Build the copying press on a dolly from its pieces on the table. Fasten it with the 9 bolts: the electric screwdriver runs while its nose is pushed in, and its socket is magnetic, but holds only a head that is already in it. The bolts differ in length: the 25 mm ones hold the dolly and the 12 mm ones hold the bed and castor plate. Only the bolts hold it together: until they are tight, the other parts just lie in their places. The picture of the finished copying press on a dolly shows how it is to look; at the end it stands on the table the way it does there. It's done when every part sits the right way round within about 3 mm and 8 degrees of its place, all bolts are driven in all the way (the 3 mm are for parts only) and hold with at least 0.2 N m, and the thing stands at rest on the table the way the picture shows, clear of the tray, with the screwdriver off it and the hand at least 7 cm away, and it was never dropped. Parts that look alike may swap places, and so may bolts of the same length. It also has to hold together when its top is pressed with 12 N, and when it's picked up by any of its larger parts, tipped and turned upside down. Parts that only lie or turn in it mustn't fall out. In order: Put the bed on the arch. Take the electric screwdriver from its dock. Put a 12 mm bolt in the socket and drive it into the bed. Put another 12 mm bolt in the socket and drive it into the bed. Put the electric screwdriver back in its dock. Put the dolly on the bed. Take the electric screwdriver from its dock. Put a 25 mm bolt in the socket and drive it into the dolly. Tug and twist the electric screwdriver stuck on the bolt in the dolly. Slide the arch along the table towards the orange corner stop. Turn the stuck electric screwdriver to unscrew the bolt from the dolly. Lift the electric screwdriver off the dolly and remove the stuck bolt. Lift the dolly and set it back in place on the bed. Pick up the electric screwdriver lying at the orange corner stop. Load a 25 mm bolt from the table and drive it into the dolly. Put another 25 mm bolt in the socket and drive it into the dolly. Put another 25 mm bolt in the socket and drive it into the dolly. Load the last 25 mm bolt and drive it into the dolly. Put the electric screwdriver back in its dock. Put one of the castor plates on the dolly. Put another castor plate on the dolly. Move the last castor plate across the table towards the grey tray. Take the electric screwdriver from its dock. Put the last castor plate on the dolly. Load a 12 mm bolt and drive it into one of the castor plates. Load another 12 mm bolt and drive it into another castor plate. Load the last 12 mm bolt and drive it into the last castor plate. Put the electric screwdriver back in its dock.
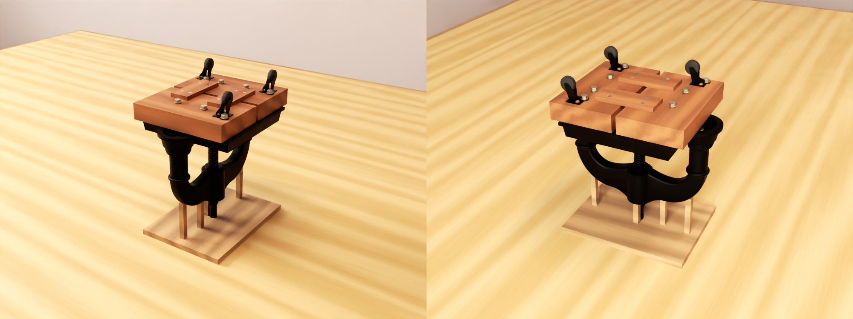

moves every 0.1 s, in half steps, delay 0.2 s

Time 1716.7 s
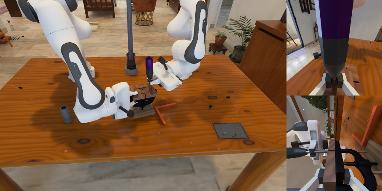C539 R495629412589500546500600500034e406531442 L509612420412514454453498588011e566500500

hold
hold
hold
hold
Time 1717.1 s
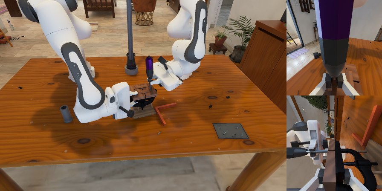C539 R495629412589500546500600500034e406531442 L509612420412515454453498588011e566500500

hold
L496500496
hold
hold
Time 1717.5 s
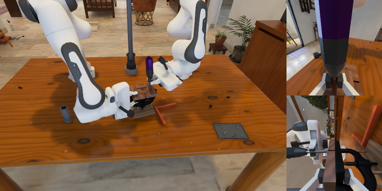C539 R495629412589500546500600500034e406531442 L509612420412514454453497588011e566500500

hold
hold
hold
hold
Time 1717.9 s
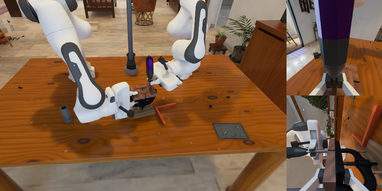C539 R495629412589500546500600500034e406531442 L509612420412515454453497588011e566500500

hold
hold
hold
hold
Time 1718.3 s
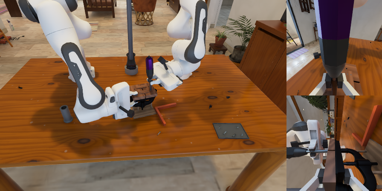C539 R495629412589500546500600500034e406531442 L509612420412515454453497588011e566500500

hold
hold
hold
hold
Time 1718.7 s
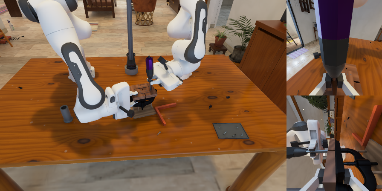C539 R495629412589500546500600500034e406531442 L509612420413515454453497588011e566500500

hold
hold
hold
hold
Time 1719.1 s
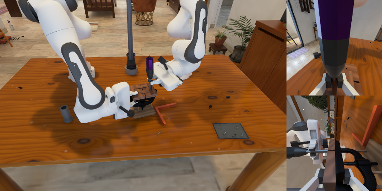C539 R495629412589500546500600500034e406531442 L509612420412515454453497588011e566500500

hold
hold
hold
hold
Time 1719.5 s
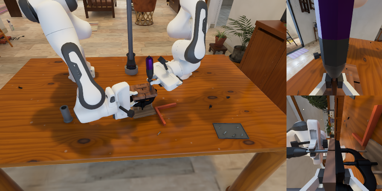C539 R495629412589500546500600500034e406531442 L509612420412515454453498588011e566500500

hold
hold
hold
hold
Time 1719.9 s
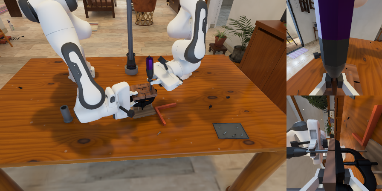C539 R495629412589500546500600500034e406531442 L509612420412515454453497588011e566500500

hold
hold
R501498501501500499514 L497500497499500501519
R501498501501500499510
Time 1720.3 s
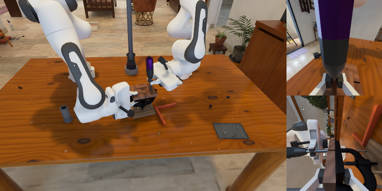C539 R495629412589500546500600500034e406531442 L509612420412515454453497588011e566500500

hold
hold
hold
hold
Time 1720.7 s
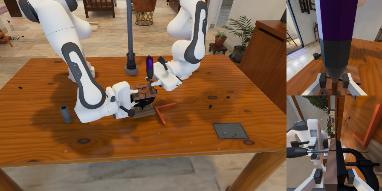C539 R495629413589499546501600500044e406531443 L508612419412514454453498588030e566500499

hold
hold
hold
R503500497 L499500501501510501500
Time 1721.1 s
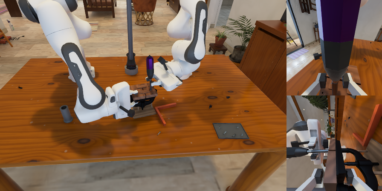C539 R495629413589499546501600500044e406531442 L509612419412514454453498588030e566500499

R507500493 L497500503501520501500
R510500493 L499500501501534501500
R508500494 L499500504501546501500
R507500496 L500500503501552501500
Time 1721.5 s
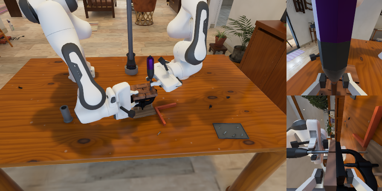C539 R496629412589499546500600500044e406532442 L508612420408514463462497593030e567501497

R503500497500500500460 L499500504504554501500
R500500500500500500460 L500500506504556501500
R500500500500500500460 L501502504503556503500
R500498500500500500466 L501502504501554501500
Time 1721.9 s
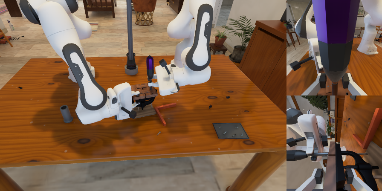C539 R497629411589499546500600500039e406533442 L508611421401513501500494600030e571504487

L501500504503554500500
L499498504504554501500
L501500504504554501500
L501500504503554503500
